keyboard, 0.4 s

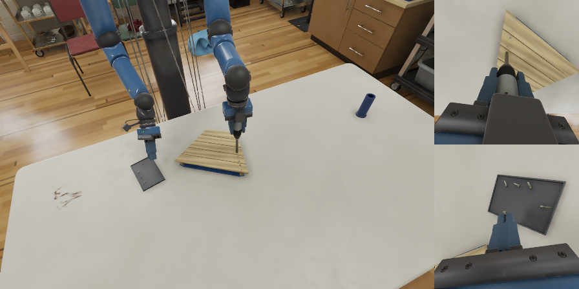R -310 776 601, 6 74 -67, -80 44 41, 2. L 38 653 622, 0 100 0, -99 0 -17, 33. Base. Camera 832, -4 76 64, 100 6 0

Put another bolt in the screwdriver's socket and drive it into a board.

R> d10 r7 w10 k17 q10 j10 x1 L> f1 s1 x33
